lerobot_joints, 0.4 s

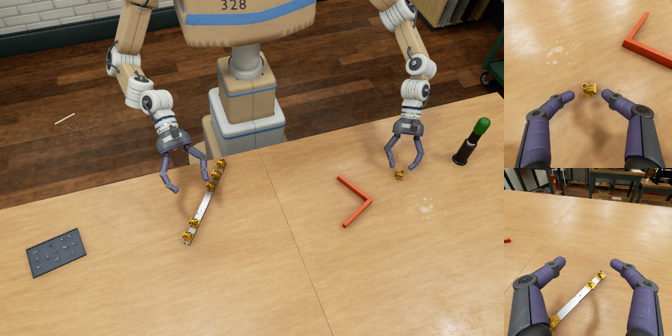R joints -2 26 -2 116 -24 -43 127, 497 -299 187, 87 16 -47, 18 -98 0, 69, tips 0 -43 146, 0 43 146. L joints 24 43 -32 69 -34 -9 133, 518 368 37, 63 -31 -71, -43 -90 0, 41, tips 0 29 146, 0 -29 146. Torso joints 556. Base. Camera 1154 -333 1131, -56 18 -81, 29 96 1
{"right_j1.pos": -1.9, "right_j2.pos": 26.0, "right_j3.pos": -1.6, "right_j4.pos": 115.7, "right_j5.pos": -24.2, "right_j6.pos": -42.6, "right_j7.pos": 127.4, "right_grip.pos": 55, "right_thumb_x.pos": 0.0, "right_thumb_y.pos": -43.1, "right_thumb_z.pos": 146.0, "right_index_x.pos": 0.0, "right_index_y.pos": 43.0, "right_index_z.pos": 146.3, "left_j1.pos": 23.7, "left_j2.pos": 43.5, "left_j3.pos": -31.9, "left_j4.pos": 68.7, "left_j5.pos": -34.0, "left_j6.pos": -9.0, "left_j7.pos": 133.1, "left_grip.pos": 33, "left_thumb_x.pos": 0.0, "left_thumb_y.pos": 29.2, "left_thumb_z.pos": 146.2, "left_index_x.pos": 0.0, "left_index_y.pos": -28.7, "left_index_z.pos": 146.3, "t1.pos": 555.6, "forward.pos": 0.0, "left.pos": 0.0, "turn_left.pos": 0.0}

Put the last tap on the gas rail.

{"right_j1.pos": -1.9, "right_j2.pos": 25.9, "right_j3.pos": -1.6, "right_j4.pos": 115.7, "right_j5.pos": -24.1, "right_j6.pos": -42.6, "right_j7.pos": 127.2, "right_grip.pos": 55, "right_thumb_x.pos": 0.0, "right_thumb_y.pos": -43.2, "right_thumb_z.pos": 146.0, "right_index_x.pos": 0.0, "right_index_y.pos": 43.3, "right_index_z.pos": 146.3, "left_j1.pos": 26.6, "left_j2.pos": 40.4, "left_j3.pos": -34.2, "left_j4.pos": 61.7, "left_j5.pos": -33.4, "left_j6.pos": -6.0, "left_j7.pos": 128.7, "left_grip.pos": 33, "left_thumb_x.pos": 0.0, "left_thumb_y.pos": 29.5, "left_thumb_z.pos": 146.2, "left_index_x.pos": 0.0, "left_index_y.pos": -28.8, "left_index_z.pos": 147.1, "t1.pos": 555.6, "forward.pos": 0.0, "left.pos": 0.1, "turn_left.pos": 0.0}
